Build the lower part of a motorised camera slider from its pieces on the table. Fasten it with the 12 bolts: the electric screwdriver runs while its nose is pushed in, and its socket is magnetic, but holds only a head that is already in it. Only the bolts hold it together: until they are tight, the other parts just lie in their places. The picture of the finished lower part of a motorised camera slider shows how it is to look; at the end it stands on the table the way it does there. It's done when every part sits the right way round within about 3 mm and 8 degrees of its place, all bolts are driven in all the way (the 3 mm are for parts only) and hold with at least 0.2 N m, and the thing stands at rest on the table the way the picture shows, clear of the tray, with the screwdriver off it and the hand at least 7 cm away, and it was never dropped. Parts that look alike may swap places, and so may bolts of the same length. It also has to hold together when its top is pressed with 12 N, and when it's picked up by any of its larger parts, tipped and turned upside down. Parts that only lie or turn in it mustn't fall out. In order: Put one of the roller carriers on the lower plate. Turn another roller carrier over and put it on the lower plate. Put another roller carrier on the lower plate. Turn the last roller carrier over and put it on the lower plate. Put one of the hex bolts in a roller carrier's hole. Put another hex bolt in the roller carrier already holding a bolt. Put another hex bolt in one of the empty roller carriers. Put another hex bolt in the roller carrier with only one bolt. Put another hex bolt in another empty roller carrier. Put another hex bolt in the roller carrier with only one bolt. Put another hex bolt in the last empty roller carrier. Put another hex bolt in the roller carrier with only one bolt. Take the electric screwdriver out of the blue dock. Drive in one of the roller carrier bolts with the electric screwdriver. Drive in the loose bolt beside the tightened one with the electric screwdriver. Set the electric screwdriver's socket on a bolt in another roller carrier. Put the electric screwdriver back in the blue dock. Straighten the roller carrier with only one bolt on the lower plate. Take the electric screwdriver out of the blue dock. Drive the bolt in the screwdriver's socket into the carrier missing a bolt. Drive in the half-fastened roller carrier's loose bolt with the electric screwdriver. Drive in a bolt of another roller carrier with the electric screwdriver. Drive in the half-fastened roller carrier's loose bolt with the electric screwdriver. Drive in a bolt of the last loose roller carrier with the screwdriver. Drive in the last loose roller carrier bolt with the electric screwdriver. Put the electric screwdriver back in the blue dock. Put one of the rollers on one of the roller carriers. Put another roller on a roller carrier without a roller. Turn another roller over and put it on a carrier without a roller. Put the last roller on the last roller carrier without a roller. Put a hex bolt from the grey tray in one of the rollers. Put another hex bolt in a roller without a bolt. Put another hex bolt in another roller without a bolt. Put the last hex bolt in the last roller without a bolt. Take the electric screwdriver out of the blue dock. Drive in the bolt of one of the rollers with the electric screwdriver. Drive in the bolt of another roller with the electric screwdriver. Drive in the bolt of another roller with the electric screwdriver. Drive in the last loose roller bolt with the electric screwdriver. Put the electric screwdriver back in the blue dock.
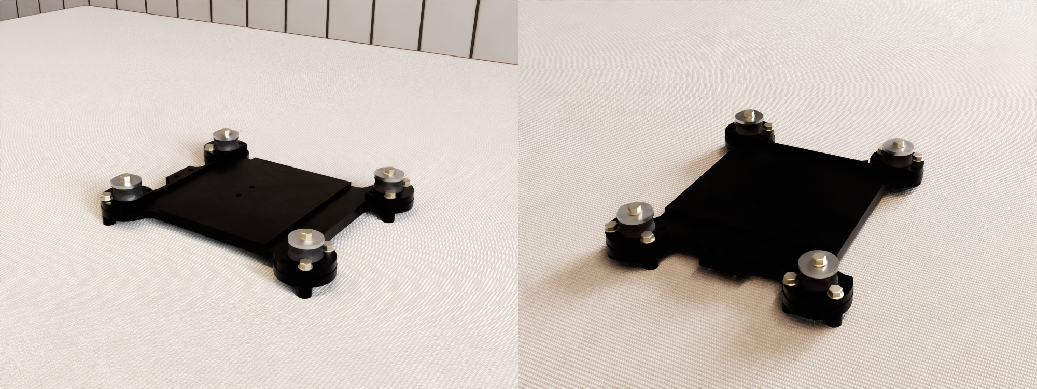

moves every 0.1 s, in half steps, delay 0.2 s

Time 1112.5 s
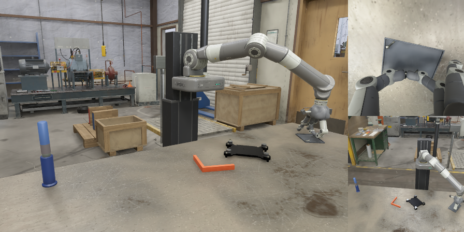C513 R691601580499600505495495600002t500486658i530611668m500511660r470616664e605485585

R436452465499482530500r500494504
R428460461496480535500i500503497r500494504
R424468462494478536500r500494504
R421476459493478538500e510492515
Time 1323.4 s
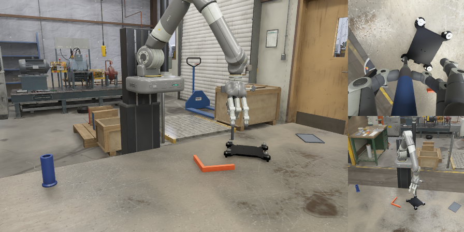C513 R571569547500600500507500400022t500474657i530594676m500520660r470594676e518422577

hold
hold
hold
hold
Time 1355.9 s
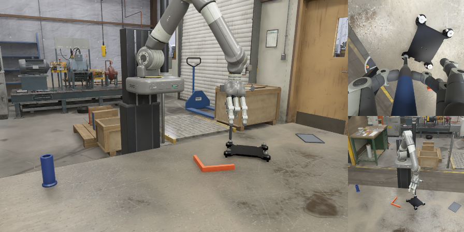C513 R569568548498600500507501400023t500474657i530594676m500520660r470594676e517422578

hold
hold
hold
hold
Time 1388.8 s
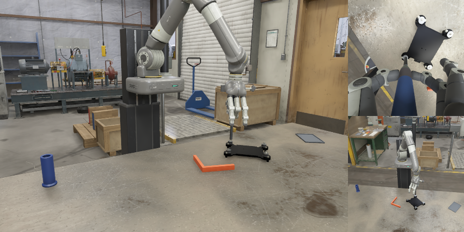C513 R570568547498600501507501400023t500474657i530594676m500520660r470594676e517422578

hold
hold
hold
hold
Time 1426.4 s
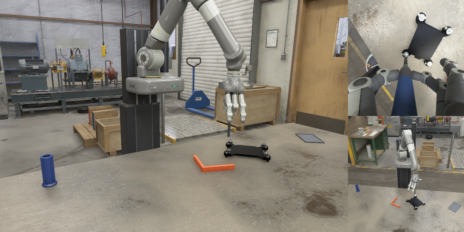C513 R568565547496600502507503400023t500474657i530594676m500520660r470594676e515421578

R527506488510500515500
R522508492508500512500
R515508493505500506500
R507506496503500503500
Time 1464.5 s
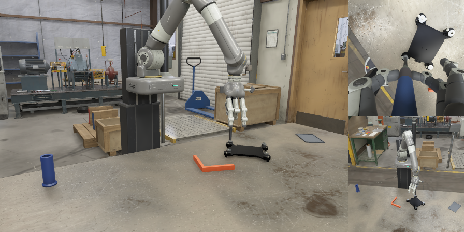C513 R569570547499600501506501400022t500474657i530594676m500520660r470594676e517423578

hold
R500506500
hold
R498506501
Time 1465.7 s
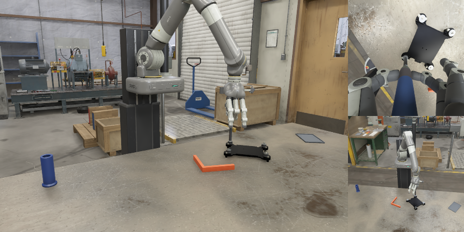C513 R569570547499600501506501400022t500474657i530594676m500520660r470594676e518423577

R498508501
R498512501
R498514501
R498514501
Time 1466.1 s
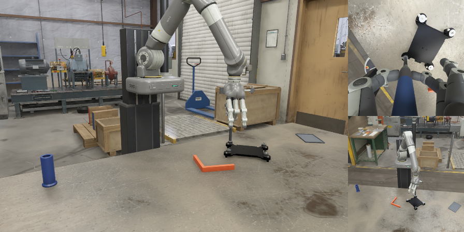C513 R569571547499600501506501400022t500474657i530594676m500520660r470594676e518423577

R498514501
R500516500
R500518500
R498518501
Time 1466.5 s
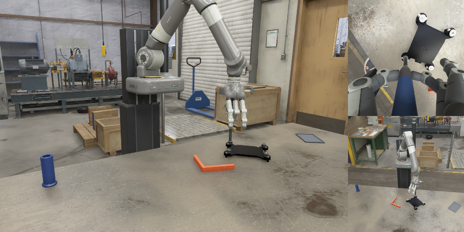C513 R569572547499600501506501400022t500474657i530594676m500520659r470594676e519423577

hold
R498518501
hold
R498518501
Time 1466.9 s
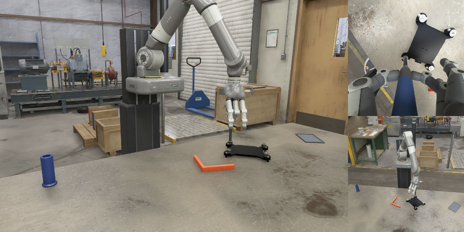C513 R569572547499600501506501400022t500474657i530594676m500520659r470594676e519424577

hold
R498520501
hold
hold
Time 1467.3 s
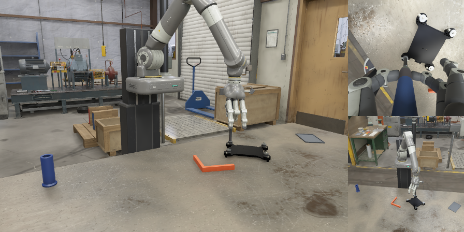C513 R569572547499600500506500400022t500474657i530594676m500520659r470594676e519424577

hold
hold
hold
R498518501
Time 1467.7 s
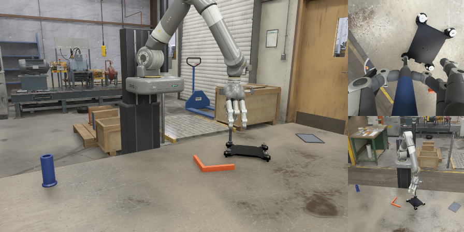C513 R569572547499600500506500400022t500474657i530594676m500520659r470594676e519424577

hold
R498520501
hold
hold
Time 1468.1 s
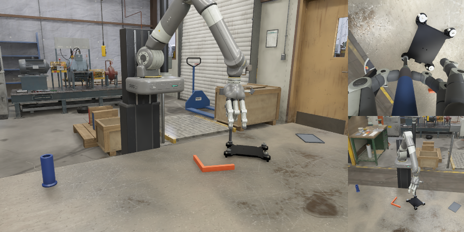C513 R569572547499600500506500400022t500474657i530594676m500520659r470594676e519424577

hold
hold
hold
hold
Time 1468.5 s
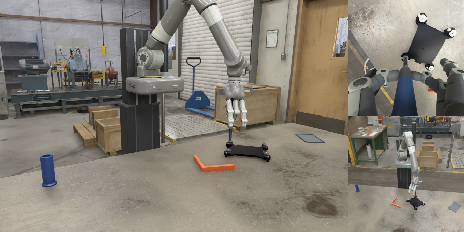C513 R569572547499600500506500400022t500474657i530594676m500520659r470594676e519424577

hold
Re527510522
hold
hold
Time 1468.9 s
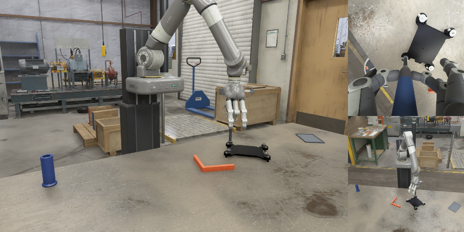C513 R569572547499600501506501400022t500474657i530594676m500520659r470594676e520424579

hold
hold
hold
hold
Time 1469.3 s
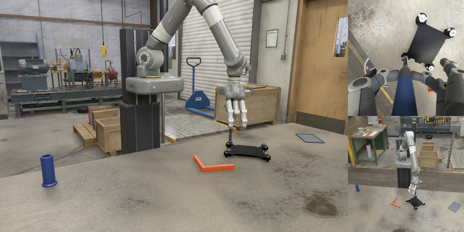C513 R569572547499600500506501400022t500474657i530594676m500520659r470594676e521424580

hold
hold
hold
hold
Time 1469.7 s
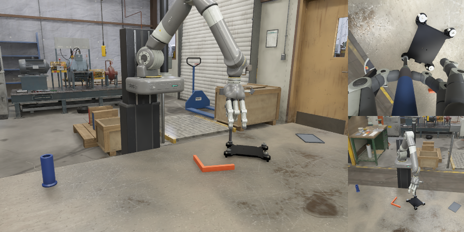C513 R569572547499600500506500400022t500474657i530594676m500520659r470594676e521424581

hold
hold
hold
hold
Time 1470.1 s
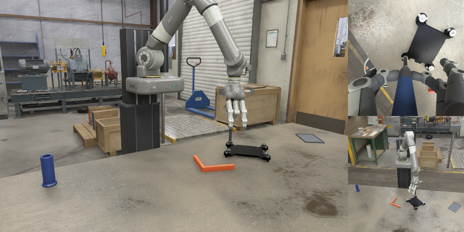C513 R569572547499600500506500400022t500474657i530594676m500520659r470594676e521424581

hold
hold
hold
hold
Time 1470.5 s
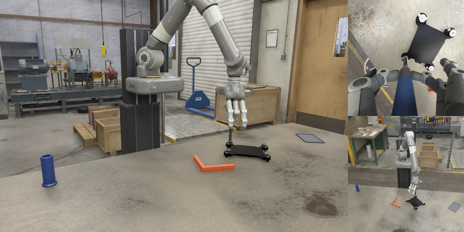C513 R569572547499600500506500400022t500474657i530594676m500520659r470594676e521424581

hold
hold
hold
hold
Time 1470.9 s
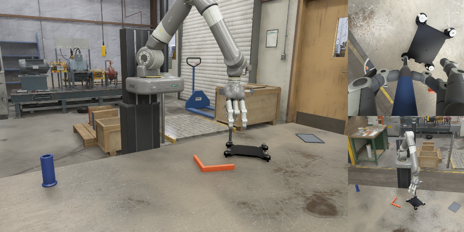C513 R569572547499600500506500400022t500474657i530594676m500520659r470594676e521424581

hold
hold
hold
hold
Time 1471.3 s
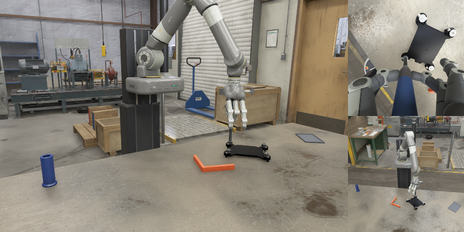C513 R569572547499600500506500400022t500474657i530594676m500520659r470594676e521424581

hold
hold
hold
hold
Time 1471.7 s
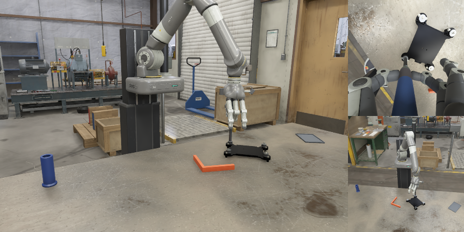C513 R569572547499600500506500400022t500474657i530594676m500520659r470594676e521424581

hold
hold
hold
hold
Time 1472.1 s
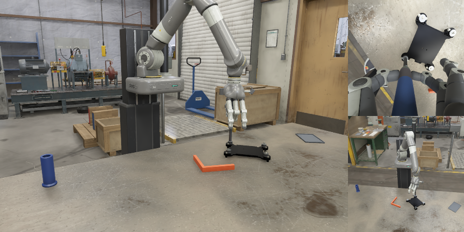C513 R569572547499600500506500400022t500474657i530594676m500520659r470594676e521424581

hold
hold
hold
hold
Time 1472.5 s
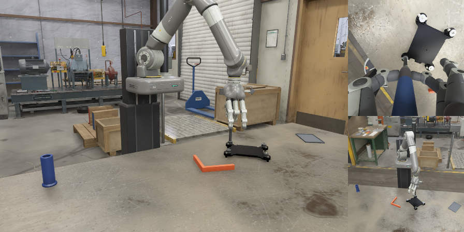C513 R569572547499600500506500400022t500474657i530594676m500520659r470594676e521424581

hold
hold
hold
hold
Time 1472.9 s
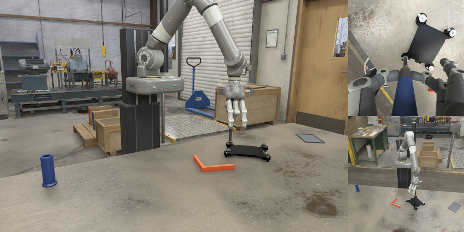C513 R569572547499600500506500400022t500474657i530594676m500520659r470594676e521424581

hold
hold
hold
hold
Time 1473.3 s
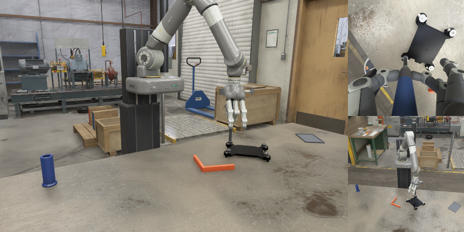C513 R569572547499600500506500400022t500474657i530594676m500520659r470594676e521424581

hold
hold
hold
hold
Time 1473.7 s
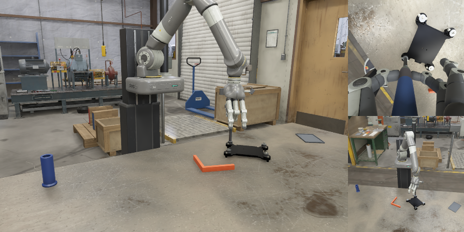C513 R569572547499600500506500400022t500474657i530594676m500520659r470594676e521424581

hold
hold
hold
hold
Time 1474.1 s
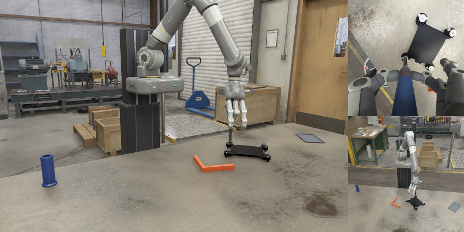C513 R569572547499600500506500400022t500474657i530594676m500520659r470594676e521424581

hold
R503518495507500505500
R511514485515500511500
R518512477521500516500
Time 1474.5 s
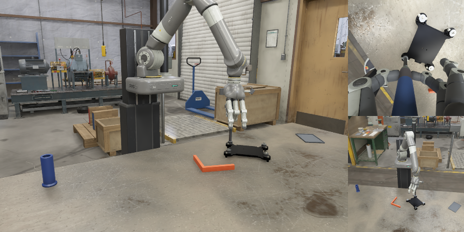C513 R569572547498600502506502400022t500474657i530594676m500520659r470594676e521424579

R519510476523500518500
R521512475524500516500
R519514473524500516500
R519514473524500516500
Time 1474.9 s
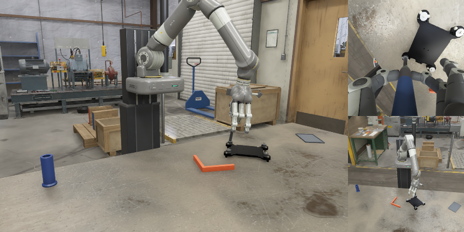C513 R573572543486597518505519402022t500474657i530594676m500520659r470594676e527434570

R521514475524500516500
R517510480520500514500
R509500489512500508500
R503490497504500502500
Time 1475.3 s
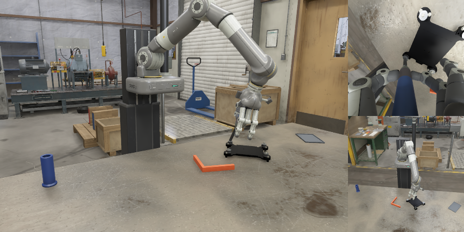C513 R576573538475591533502535406022t500474657i530594676m500520660r470594676e533445562

R502484499
R500488500
hold
R500498500
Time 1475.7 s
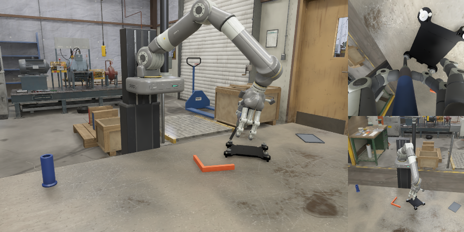C513 R577571537473589536501538407023t500474657i530594676m500520660r470594676e534449560

hold
hold
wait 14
R497492503497500497500
R491482511489502493500
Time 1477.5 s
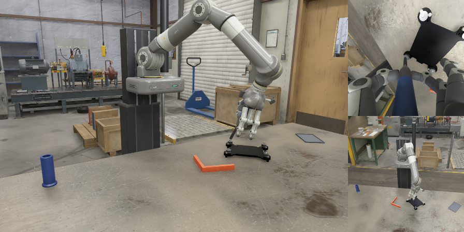C513 R577571537473589536501538407023t500474657i530594676m500520660r470594676e534448560

R491468511481498487500
R497454500476490481500
R513456476476482481500
R533468449483474486500
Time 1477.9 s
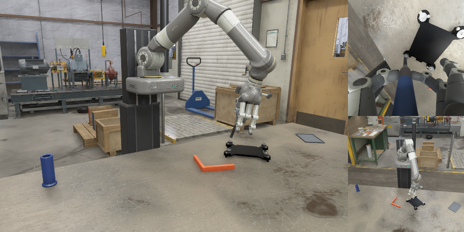C513 R576565538481595524507526404023t500474657i530594676m500520660r470594676e528436567

R544482431488468489500
R547494426490466488500
R544498429488468486500
R544502431490468485500
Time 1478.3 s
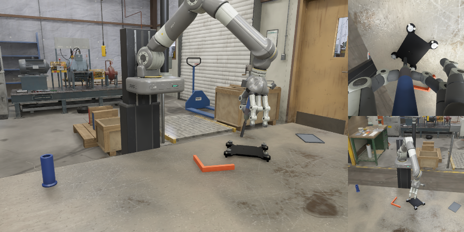C513 R585561524487599510531513406023t500474657i530594676m500520660r470594676e528437566

R544508437491470486500
R539514444492474488500
R528514458494478490500
R516508473496486493500
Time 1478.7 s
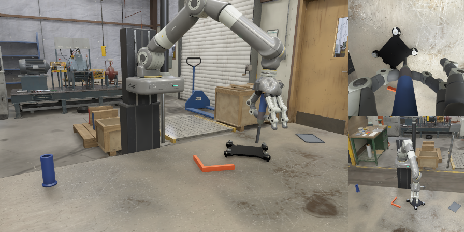C513 R595563510495600502552504415023t500474657i530594676m500520660r470594676e530443560

R510502487
hold
R498500501499500498500
hold
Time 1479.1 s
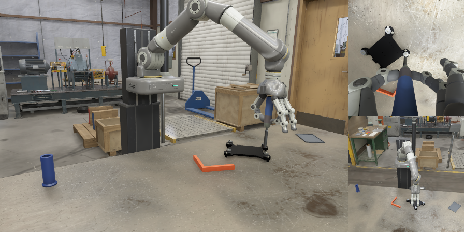C513 R597564506498600500558501418023t500474657i530594676m500520660r470594676e530445558

hold
hold
hold
R500498500
hold
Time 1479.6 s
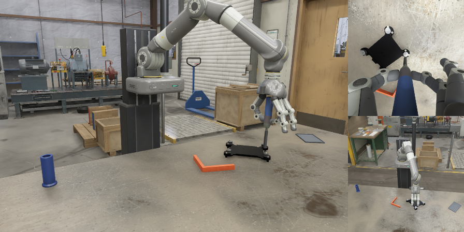C513 R597564506499600499558500418023t500474657i530594676m500520660r470594676e530445558

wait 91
R503502503502500499500
R511508507
R512512508500500497500
R508512506
R500508503
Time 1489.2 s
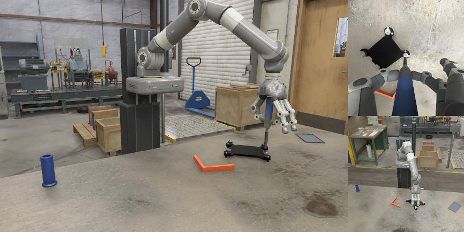C513 R598565506499600500558500418023t500474657i530594676m500520660r470594676e530446558

hold
R500498500
hold
hold
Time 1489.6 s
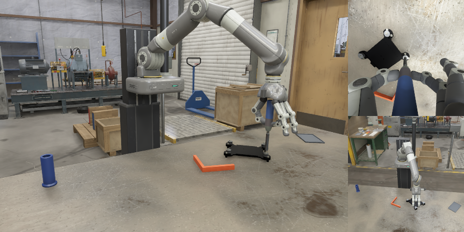C513 R599567507500600500558500418023t500474657i530594676m500520660r470594676e531446558

hold
hold
hold
hold
hold
hold
hold
hold
hold
hold
hold
hold
hold
hold
hold
hold
hold
hold
hold
hold
hold
hold
hold
R499498498
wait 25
R500502500
R500506500
hold
hold
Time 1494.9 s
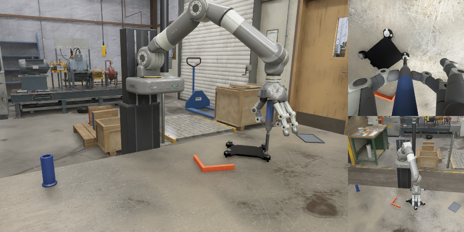C513 R599568507500600500558500418023t500474657i530594676m500520660r470594676e531447557

hold
hold
hold
hold
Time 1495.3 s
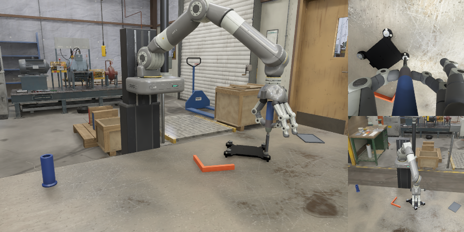C513 R599569507500600500558500418023t500474658i530594676m500520660r470594676e531447557

hold
R500496500498500501500
hold
hold
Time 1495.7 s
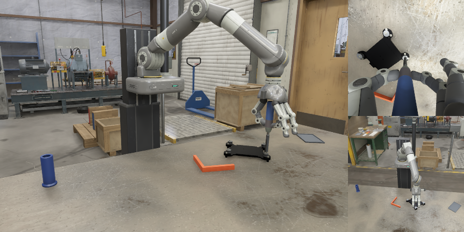C513 R599569507500600500558500418023t500474658i530594676m500520660r470594676e531447557

hold
hold
hold
hold
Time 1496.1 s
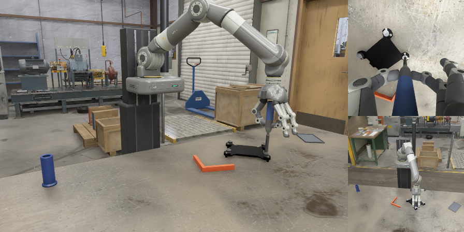C513 R599569507500600499558500418023t500474658i530594676m500520660r470594676e532447558

hold
hold
hold
hold
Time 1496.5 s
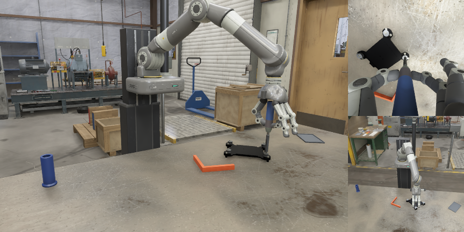C513 R599569507500600499558500418023t500474658i530594676m500520660r470594676e532447558

hold
hold
hold
hold
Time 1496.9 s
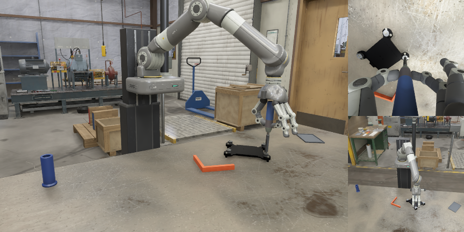C513 R599569507500600499558500418023t500474658i530594676m500520660r470594676e532447558

hold
hold
hold
hold
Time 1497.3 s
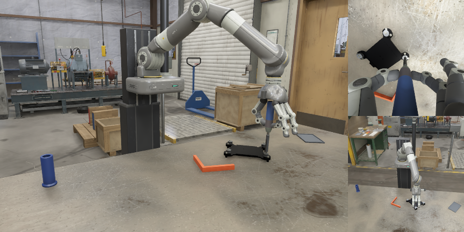C513 R599569507500600499558500418023t500474658i530594676m500520660r470594676e532447558

hold
hold
hold
hold
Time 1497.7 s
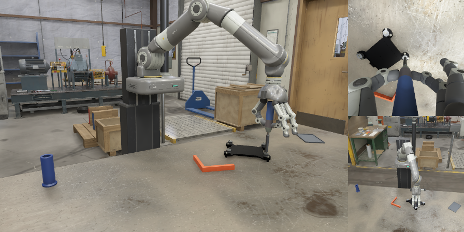C513 R599569507500600499558500418023t500474658i530594676m500520660r470594676e532447558

hold
hold
hold
hold
